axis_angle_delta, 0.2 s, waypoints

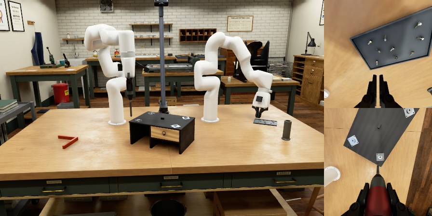R 421 -198 333, 0 2 -100, 100 4 0, 36. L 155 636 66, 22 -23 -95, 73 68 0, 5. Camera 1756 -84 585, -96 4 -27, 5 100 -1

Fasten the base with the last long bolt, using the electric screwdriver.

right position: 0.0 0.0 0.1; gripper: 0.0
left position: -0.4 0.0 -1.0; rotation: 0.27 0.17 0.95 1.7; gripper: 0.8
